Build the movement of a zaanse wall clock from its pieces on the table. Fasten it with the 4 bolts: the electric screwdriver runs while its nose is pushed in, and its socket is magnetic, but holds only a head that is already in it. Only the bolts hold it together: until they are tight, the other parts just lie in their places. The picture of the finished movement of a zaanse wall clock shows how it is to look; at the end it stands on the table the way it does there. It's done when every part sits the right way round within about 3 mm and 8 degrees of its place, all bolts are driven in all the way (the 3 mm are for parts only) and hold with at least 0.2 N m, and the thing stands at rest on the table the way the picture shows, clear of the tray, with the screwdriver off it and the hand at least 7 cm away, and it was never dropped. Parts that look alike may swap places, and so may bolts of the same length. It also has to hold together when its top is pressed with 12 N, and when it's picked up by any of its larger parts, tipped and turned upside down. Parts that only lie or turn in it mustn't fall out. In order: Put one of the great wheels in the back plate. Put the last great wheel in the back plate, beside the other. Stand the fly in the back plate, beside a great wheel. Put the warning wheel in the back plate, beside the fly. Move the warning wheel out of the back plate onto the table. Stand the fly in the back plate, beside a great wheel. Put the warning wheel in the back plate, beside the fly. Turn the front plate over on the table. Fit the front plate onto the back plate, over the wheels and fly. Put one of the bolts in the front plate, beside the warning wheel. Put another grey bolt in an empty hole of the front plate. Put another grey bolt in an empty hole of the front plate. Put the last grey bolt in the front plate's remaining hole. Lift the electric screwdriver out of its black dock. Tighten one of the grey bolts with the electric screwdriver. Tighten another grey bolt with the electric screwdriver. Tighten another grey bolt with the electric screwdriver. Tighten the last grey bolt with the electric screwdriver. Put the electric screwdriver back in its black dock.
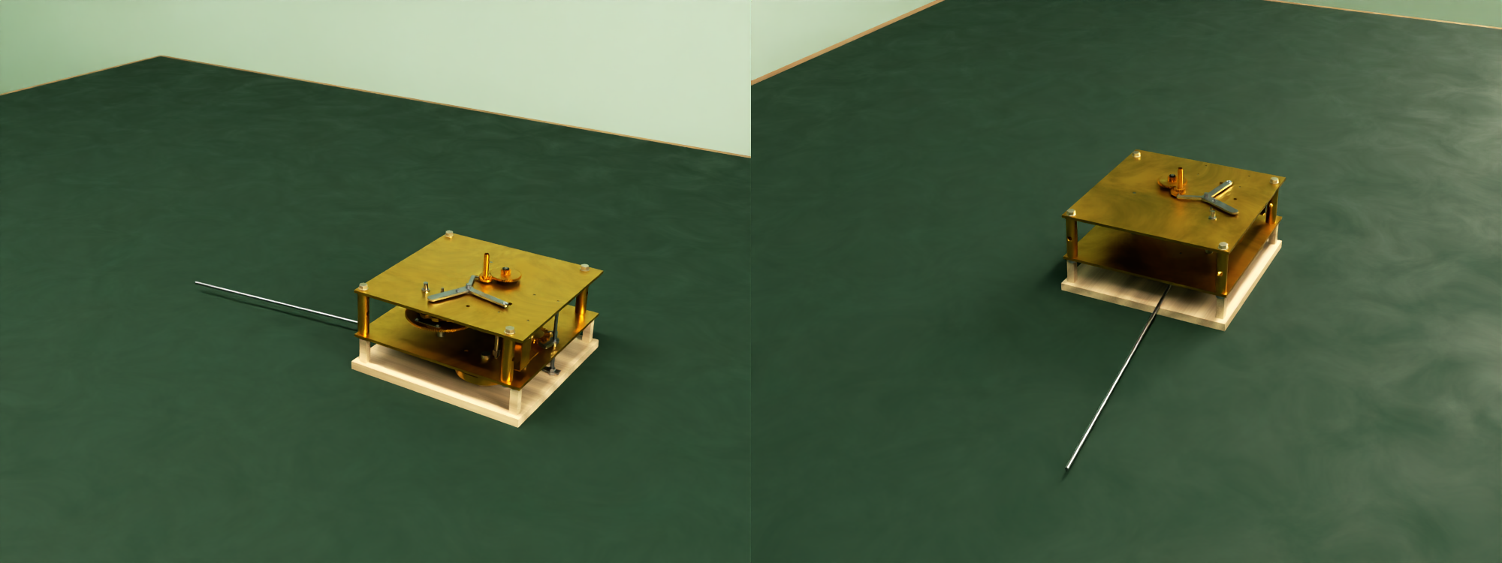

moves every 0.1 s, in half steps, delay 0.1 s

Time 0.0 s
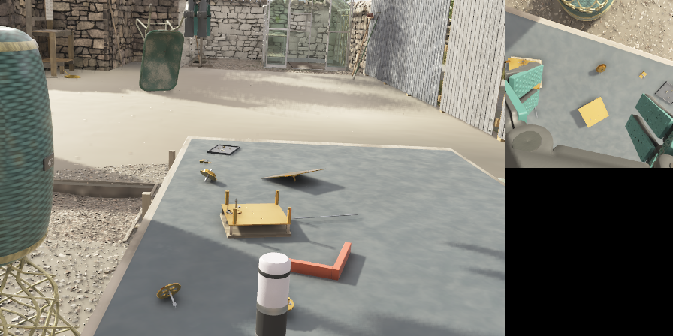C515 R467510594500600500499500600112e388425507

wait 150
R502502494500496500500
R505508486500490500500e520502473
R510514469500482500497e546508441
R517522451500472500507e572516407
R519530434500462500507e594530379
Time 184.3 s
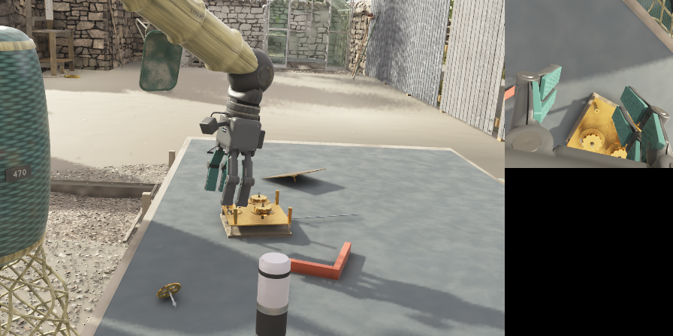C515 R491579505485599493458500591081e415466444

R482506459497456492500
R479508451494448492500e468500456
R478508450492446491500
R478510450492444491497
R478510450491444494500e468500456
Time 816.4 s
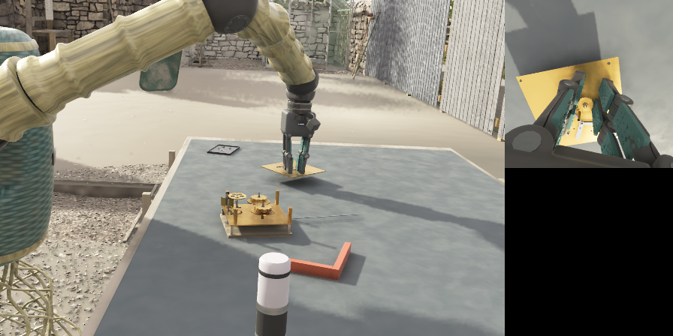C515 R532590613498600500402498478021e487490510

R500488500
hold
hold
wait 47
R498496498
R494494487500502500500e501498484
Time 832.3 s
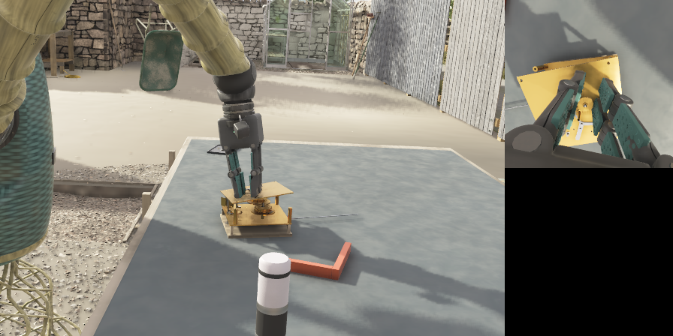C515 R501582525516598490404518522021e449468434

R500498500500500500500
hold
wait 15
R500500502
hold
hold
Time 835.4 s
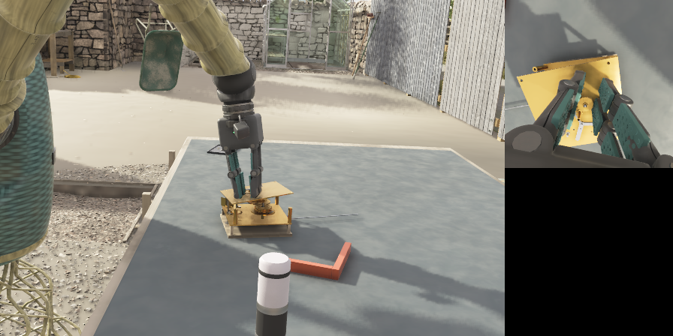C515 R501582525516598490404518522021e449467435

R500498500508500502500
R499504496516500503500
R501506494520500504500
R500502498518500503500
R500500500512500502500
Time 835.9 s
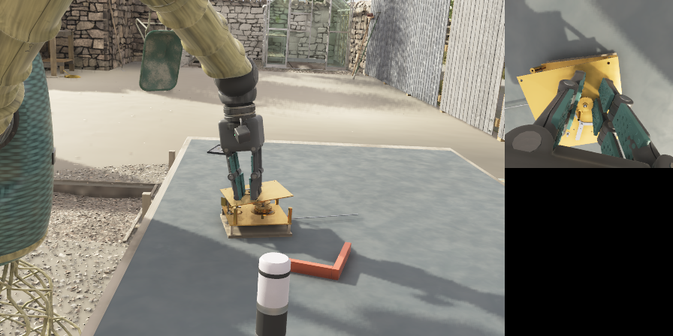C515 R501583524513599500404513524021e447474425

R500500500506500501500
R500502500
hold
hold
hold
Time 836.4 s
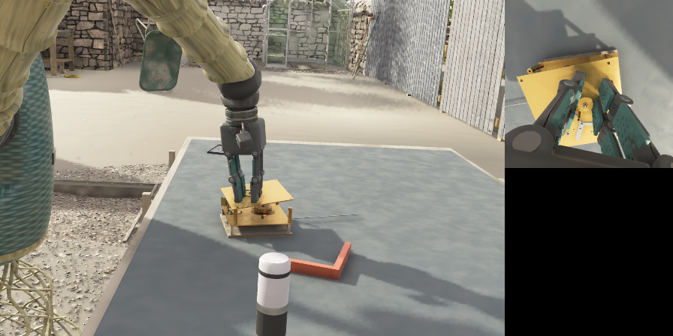C515 R501584524512599504404511524021e447476424

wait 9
R498498500502500500500
hold
hold
R500498502
R500500502502500498500
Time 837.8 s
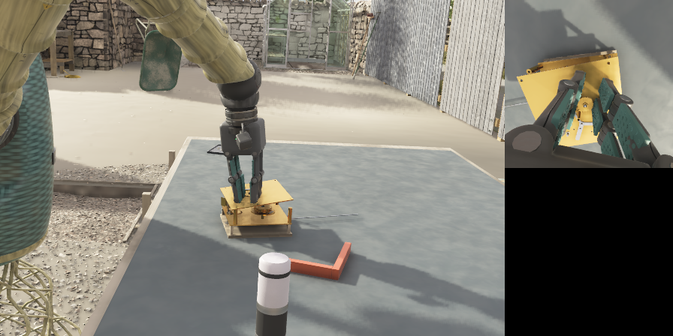C515 R501584524512599505404510524021e447476423

hold
hold
hold
hold
hold
hold
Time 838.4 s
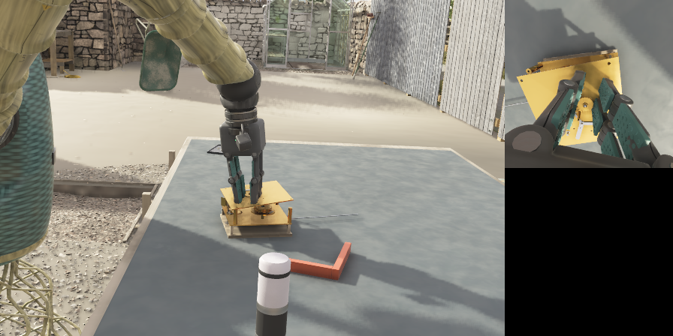C515 R501584524512599506404510524021e447476422

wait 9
R500498500504500499500
R500498500507500497500
hold
hold
hold
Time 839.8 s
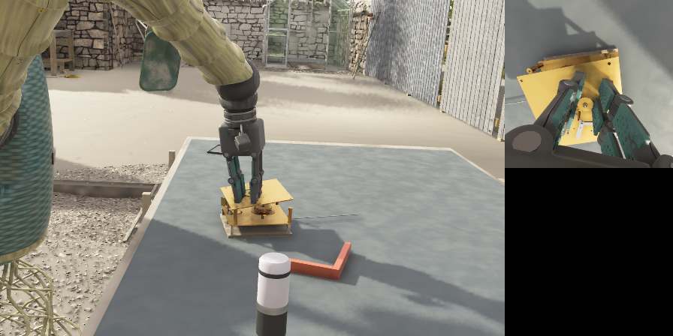C515 R501584524513599508404511525021e446477421

hold
hold
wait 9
R500496502500500498500
R500494502498500498500
R500492502494500497500
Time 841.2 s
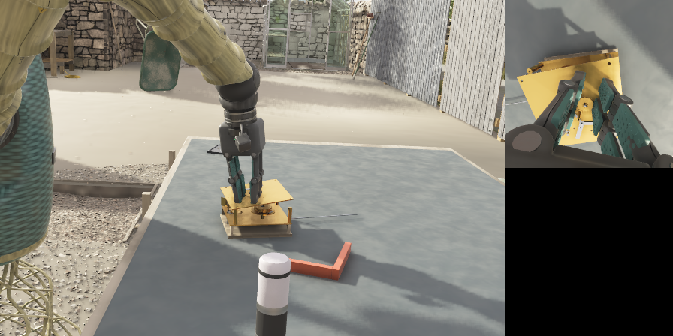C515 R501584524513599508404511525021e446477421

R499494504490500498500e506484522
R499496504490500498500
R500498502492500498500
hold
R500498500498500498500
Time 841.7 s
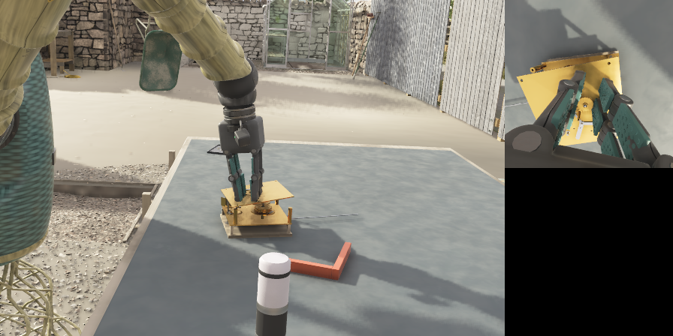C515 R501583524515599500404514524021e447473426

R500498500
hold
hold
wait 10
R498502502500500500500
hold
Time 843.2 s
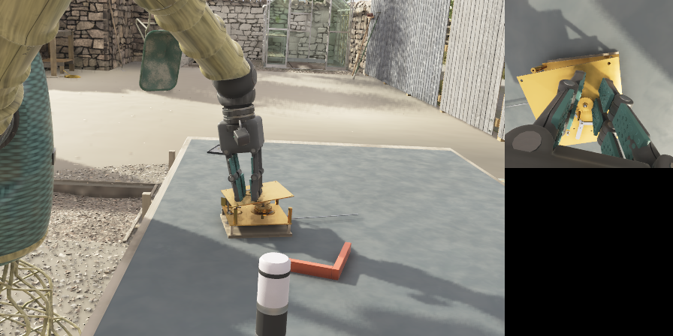C515 R501583524516599499404515524021e447473427

hold
hold
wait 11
R500496500
R500490502498500500500
R500490502500498500500
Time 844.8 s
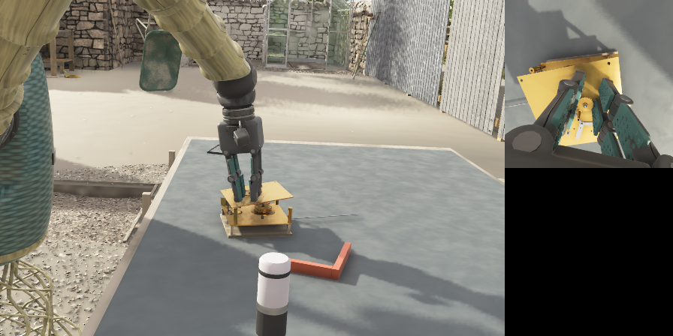C515 R501583524515599499404515524021e447473427

R500498502504496501500
R500504500506496501500
R500508500506498501500
R500504500504500501500
hold
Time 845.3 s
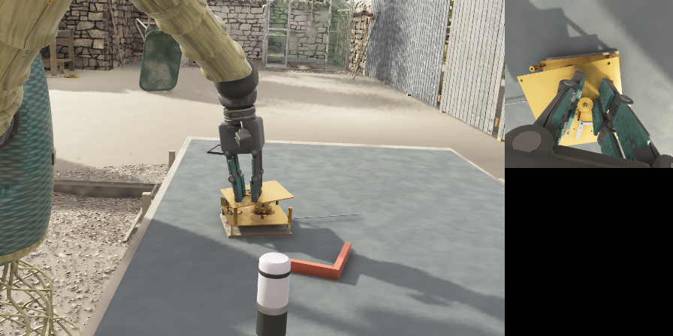C515 R501584524514599502403513522021e447474425

hold
hold
hold
hold
hold
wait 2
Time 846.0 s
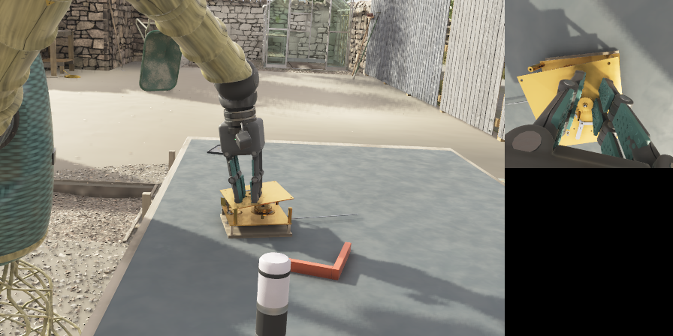C515 R501584524514599503403513522021e447475425

hold
hold
hold
hold
hold
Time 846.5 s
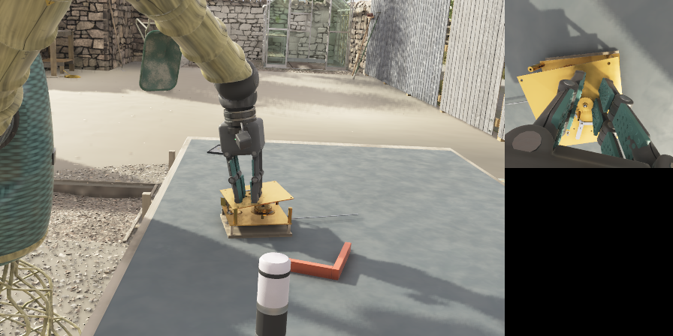C515 R501584524514599503403513522021e447475425

hold
R498500502
R498502502498500498500
hold
R500502502
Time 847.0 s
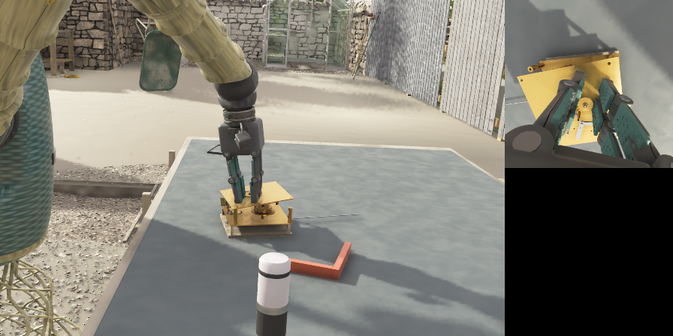C515 R501584524515599502403514522021e447474425

hold
hold
hold
hold
hold
hold
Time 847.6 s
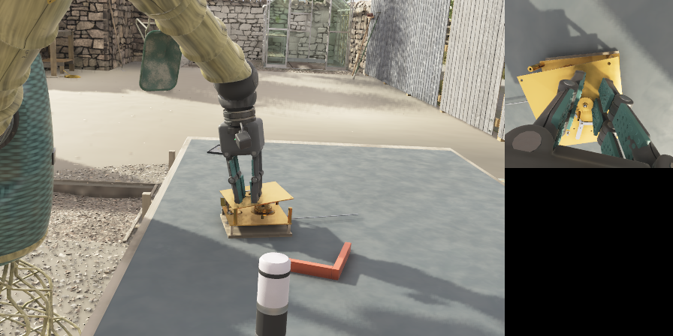C515 R501584524514599502403514522021e447474425

hold
hold
hold
hold
hold
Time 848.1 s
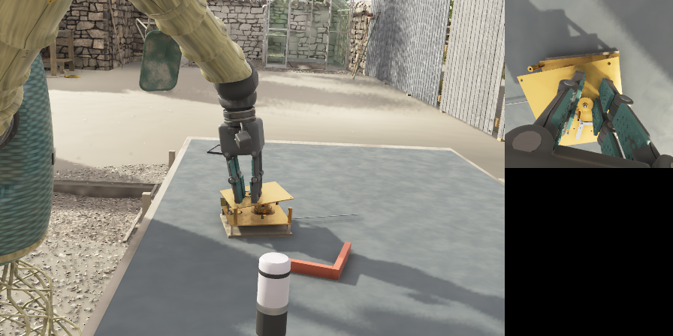C515 R501584524514599502403514522021e447474425

hold
hold
R498500500500502498500
R498500500500504498500
hold
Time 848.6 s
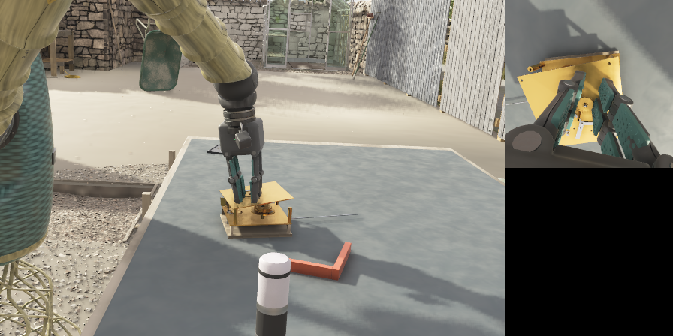C515 R501584524515599502403514522021e447474425

R498502500500504500500
hold
R498500500500504498500
R498500500500504498500
R498502500500504500500
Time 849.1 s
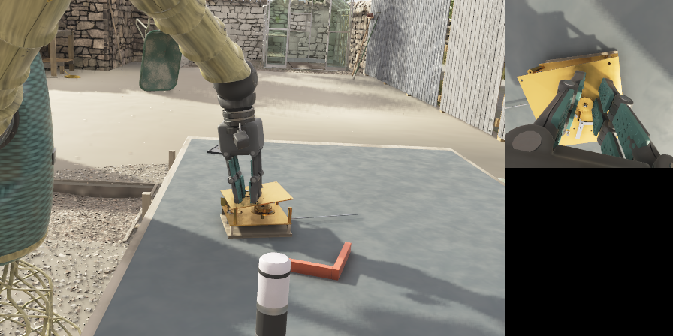C515 R501584524515599502404514526021e447473426

R498502500500504500500
R498502500498506500500
R498502500498506502500
R500502500499504504500
R500502500499504504500e510506502
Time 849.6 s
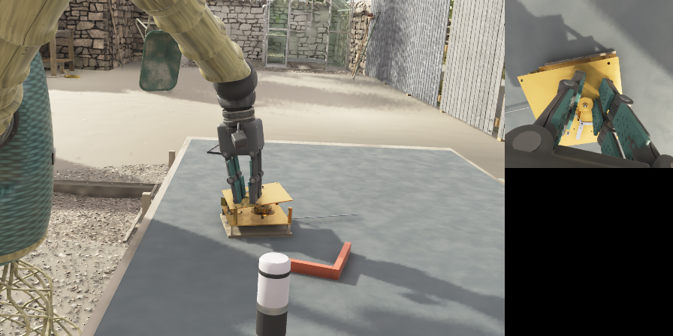C515 R501584524513599501405513530021e447473426

R500502500499500504500
R502502502499498504500
R502502502497498504500
R500502502497498504500
R500502502497500504500
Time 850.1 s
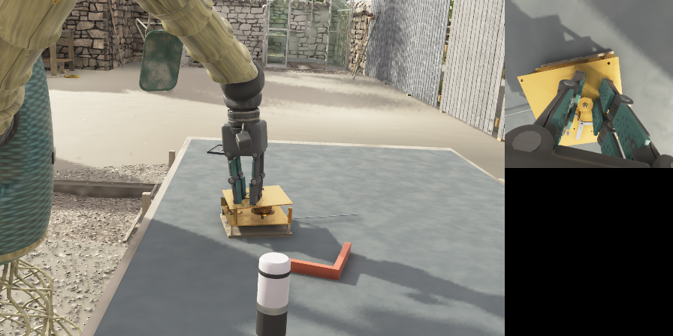C515 R501585524509600500405508529021e449474427

R500500500499500504500
R500500500499500504500
hold
hold
hold
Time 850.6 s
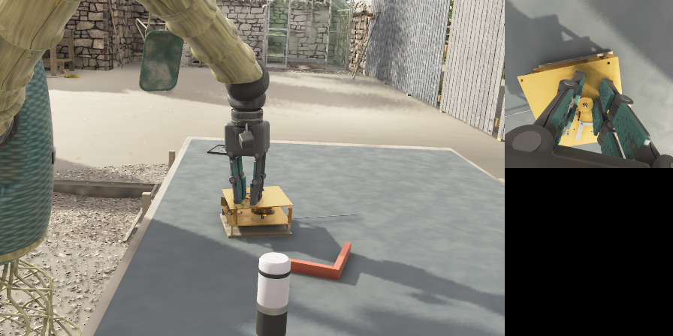C515 R501585524505600500404505529021e450475427

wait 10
R500500502498500500500
R498500502496500497500
R498500502497502493500
R498500502498502491500
R496498501500502492500
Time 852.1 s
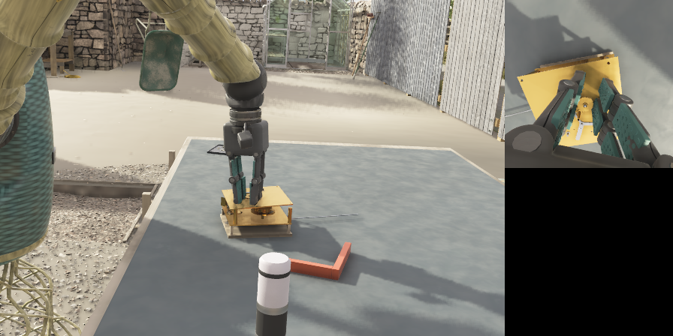C515 R501585524508600498405508529021e449473428

R498500500499502494500
R498500500499502496500
hold
R500502500498500502500
R500502502497498504500
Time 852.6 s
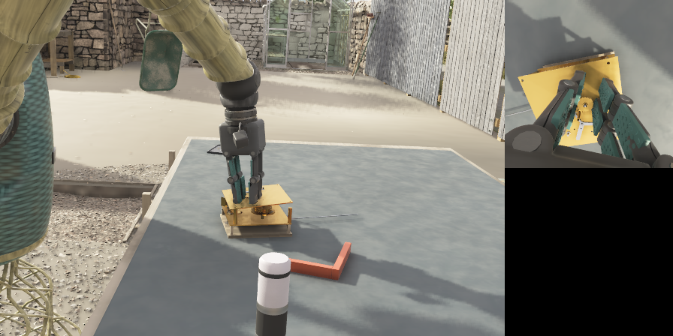C515 R501584524512599499406512531021e448472428

R500502502497496504500
R500502502497498504500
R500502502497498506500
R500502502497498506500
R500502500
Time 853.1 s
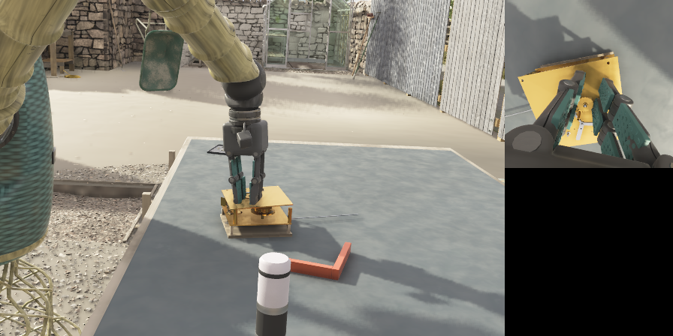C515 R501585524507600498405508529021e450473429

R500502500500500502500
hold
R500502500498500502500
hold
hold
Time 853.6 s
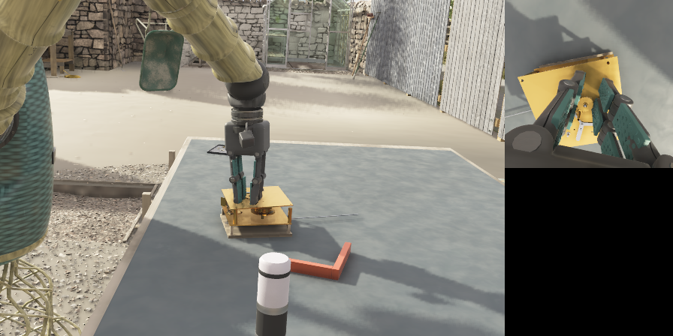C515 R501585524505600498404506529021e450473429

hold
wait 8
R500502502498502498500
R500502500497504493500
R498500500496502491500e497492507
R498500502498502491500
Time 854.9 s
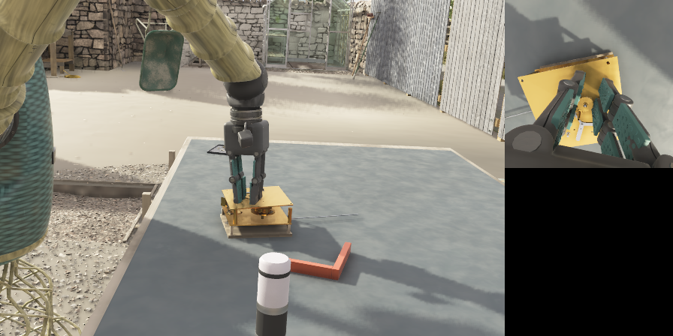C515 R501585524507600497405508530021e450472430

R498500502500500490500
R498498502500500490500
R498498502499500494500
hold
R500500502498500498500
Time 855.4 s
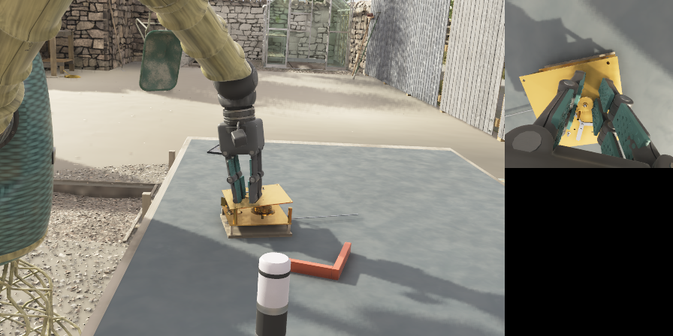C515 R501584524514599497406515531021e448471429

hold
hold
hold
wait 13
R500500500498502498500
R498500498499504496500
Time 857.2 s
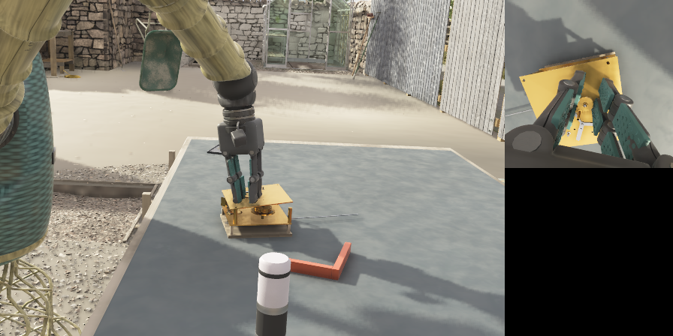C515 R501584524515599497406515531021e448471429

hold
R500502500498502500500
R502502500497500504500
R502502500497500504500
R500502500497500504500
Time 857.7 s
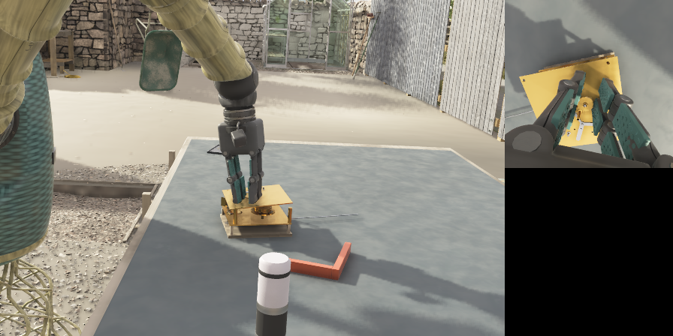C515 R501584524513599497406513532021e448471429

R500502500497500504500
R500502500497500504500
R500502500497500504500
hold
R500502500
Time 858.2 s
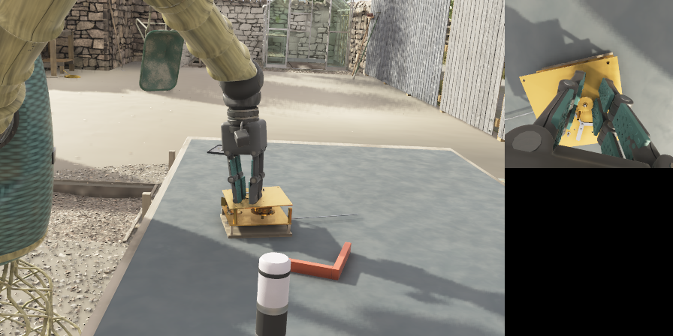C515 R501584524509599496406510532021e449471430

R500502500498500502500
hold
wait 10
R500502500498500502500
R502502500495500505500
R502504502495500507500
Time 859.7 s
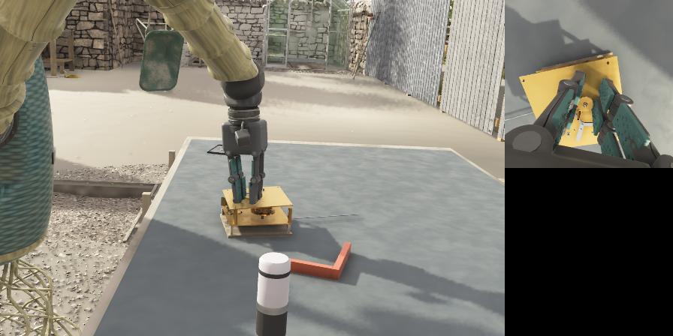C515 R501584524509600495406510532021e449471431

R502504502497500507500
R502506500497500506500
hold
hold
hold
